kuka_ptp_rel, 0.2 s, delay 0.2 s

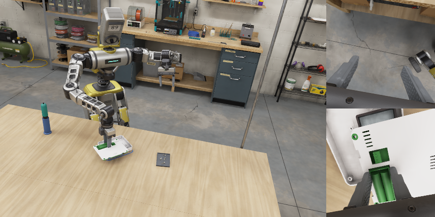R joints 74 29 -78 55 76 -85 -67, 579 -247 72, 0 0 -100, 100 4 0, 34. L joints 78 69 -56 125 89 -104 6, 381 281 265, 21 0 -98, -72 -67 -16, 77. Torso joints 384. Base. Camera 1744 -741 1036, -70 52 -49, 55 83 9

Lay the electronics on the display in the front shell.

R: PTP_REL {A1 -0.74, A2 1.41, A3 -0.39, A4 7.29, A5 -1.70, A6 -0.30, A7 5.94}
R: GRIP(23.6)
L: PTP_REL {A1 -0.05, A2 0.05, A3 -0.01, A4 -0.05, A5 -0.03, A6 0.07, A7 -0.09}
